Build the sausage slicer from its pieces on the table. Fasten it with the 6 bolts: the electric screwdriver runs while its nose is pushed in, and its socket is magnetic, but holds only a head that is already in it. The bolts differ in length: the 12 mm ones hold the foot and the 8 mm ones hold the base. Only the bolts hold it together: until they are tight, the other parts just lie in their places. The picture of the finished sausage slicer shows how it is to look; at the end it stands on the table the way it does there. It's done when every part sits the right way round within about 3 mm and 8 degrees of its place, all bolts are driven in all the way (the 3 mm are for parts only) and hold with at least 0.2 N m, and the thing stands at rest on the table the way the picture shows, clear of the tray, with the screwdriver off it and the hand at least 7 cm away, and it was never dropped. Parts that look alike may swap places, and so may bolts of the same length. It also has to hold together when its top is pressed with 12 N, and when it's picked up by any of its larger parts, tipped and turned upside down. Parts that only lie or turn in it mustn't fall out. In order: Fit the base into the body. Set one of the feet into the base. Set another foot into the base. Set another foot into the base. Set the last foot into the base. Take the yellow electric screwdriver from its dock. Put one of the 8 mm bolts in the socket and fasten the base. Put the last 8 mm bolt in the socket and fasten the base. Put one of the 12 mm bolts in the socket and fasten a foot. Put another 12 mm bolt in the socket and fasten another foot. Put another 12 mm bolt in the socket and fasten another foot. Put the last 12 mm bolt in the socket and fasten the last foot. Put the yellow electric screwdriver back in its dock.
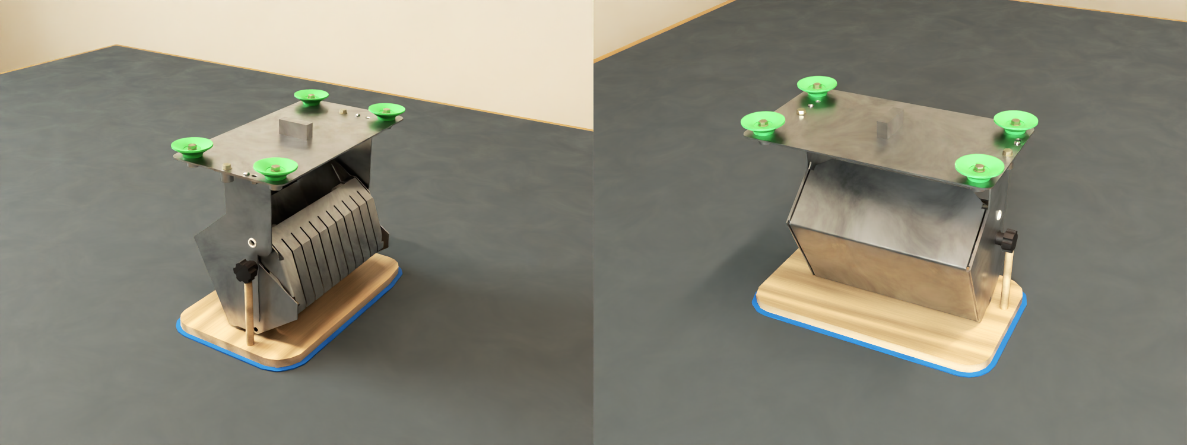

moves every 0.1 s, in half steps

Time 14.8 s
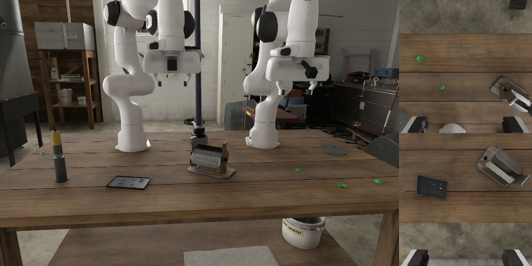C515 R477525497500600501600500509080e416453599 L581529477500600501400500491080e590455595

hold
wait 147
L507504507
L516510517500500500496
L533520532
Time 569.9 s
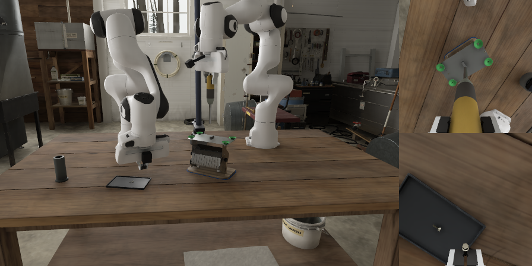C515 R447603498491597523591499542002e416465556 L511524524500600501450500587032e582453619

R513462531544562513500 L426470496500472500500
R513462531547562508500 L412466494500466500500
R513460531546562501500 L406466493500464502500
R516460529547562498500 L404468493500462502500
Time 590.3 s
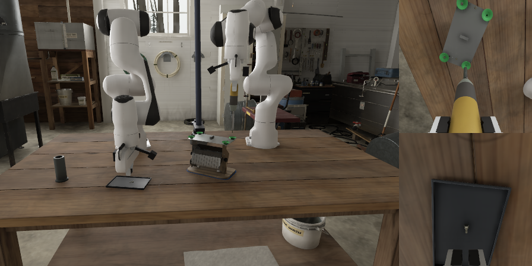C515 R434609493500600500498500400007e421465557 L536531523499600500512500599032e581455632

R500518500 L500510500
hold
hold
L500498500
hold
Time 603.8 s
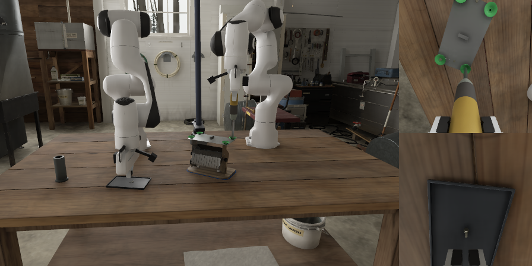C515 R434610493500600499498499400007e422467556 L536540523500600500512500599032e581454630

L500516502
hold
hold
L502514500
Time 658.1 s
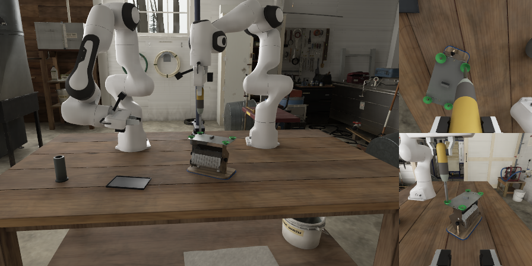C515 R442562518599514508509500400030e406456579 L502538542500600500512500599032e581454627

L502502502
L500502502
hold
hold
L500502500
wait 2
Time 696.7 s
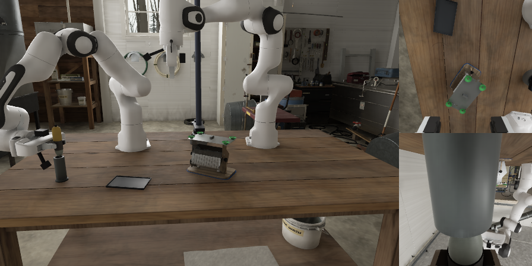C515 R369580499599501483517500599032e370485551 L474519521500600501491499600054e572459591

R496520499
R496512499
R498506498
hold
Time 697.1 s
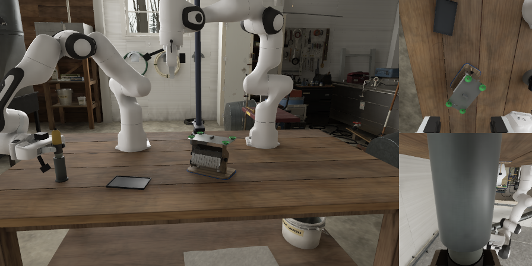C515 R368583499599501483517500599032e368487550 L474519521500600501491499600054e572459591

R500502500
R500502500
R502504500
hold
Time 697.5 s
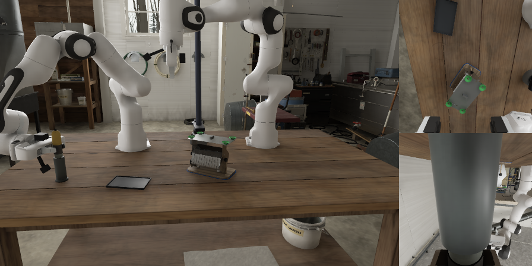C515 R368584499599501483517500599032e368488550 L474519521500600501491499600054e572459591

hold
R502500500500500498522
hold
hold
hold
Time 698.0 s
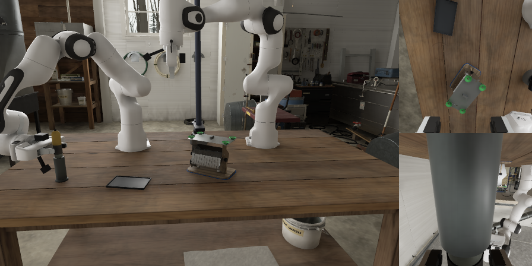C515 R368584499599500483517500599054e368488549 L474519521500600501491499600054e572459591

hold
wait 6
R491500503
R479500505
R462502508
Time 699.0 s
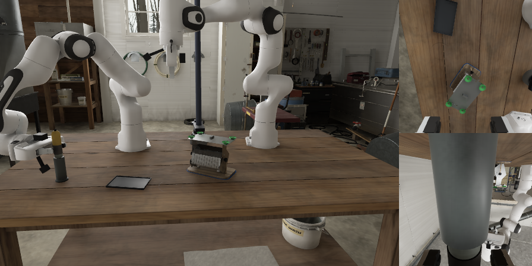C515 R367584500599500483517500599054e367489550 L474519521500600501491499600054e572459591

R450502510
R442500511
R440500508
R450500508
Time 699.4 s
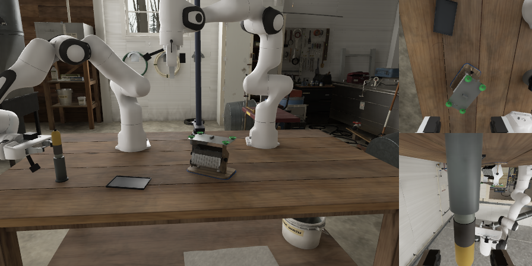C515 R356584502599501483517500599054e362493551 L474519521500600500491499600054e572459591

R466500507
R483500503
hold
hold
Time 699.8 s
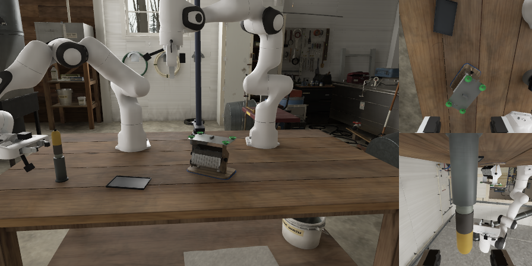C515 R350584503599500483517500599054e359495552 L474519521500600501491499600054e572459591

hold
R500500500
hold
hold
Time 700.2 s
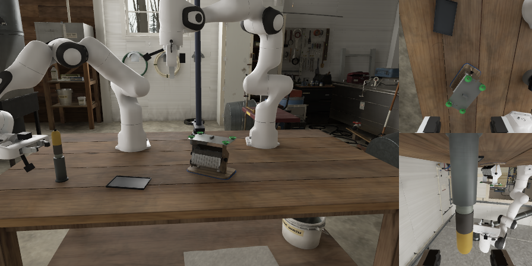C515 R350584503599500483517500599054e359495552 L474519521500600501491499600054e572459591

hold
hold
hold
hold
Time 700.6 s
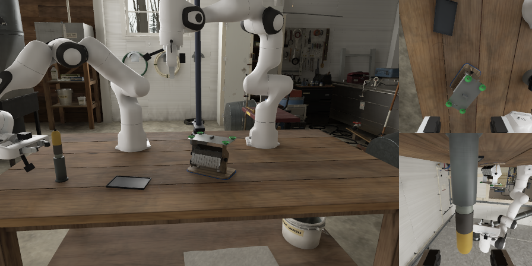C515 R350584503599500483517500599054e359495552 L474519521500600501491499600054e572459591

done
